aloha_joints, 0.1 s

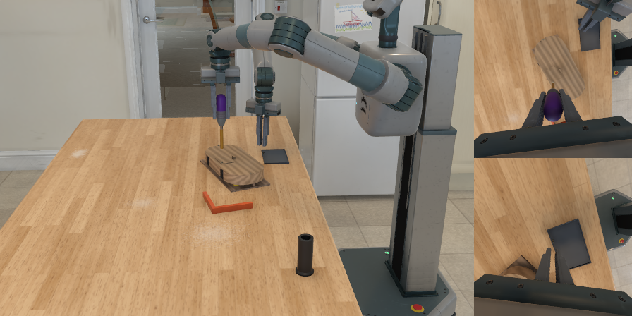R joints 109 32 -120 127 -90 64 -150, 477 -133 817, 3 3 -100, -88 48 -1, 11. L joints 120 19 -114 88 -61 78 -31, 637 76 995, 0 -1 -100, -100 0 0, 34. Torso joints 597. Base. Camera 646 1947 1562, -3 -93 -36, -100 4 -1
[2.087, 0.335, -1.996, 1.528, -1.065, 1.369, -0.535, 0.27, 1.900, 0.566, -2.093, 2.213, -1.578, 1.112, -2.627, 0.09, 0.597, 0.000, 0.000, 0.000]

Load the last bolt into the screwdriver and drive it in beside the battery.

[2.088, 0.334, -1.995, 1.528, -1.065, 1.370, -0.535, 0.19, 1.856, 0.573, -2.116, 2.203, -1.618, 1.100, -2.671, 0.09, 0.597, 0.000, 0.000, 0.000]
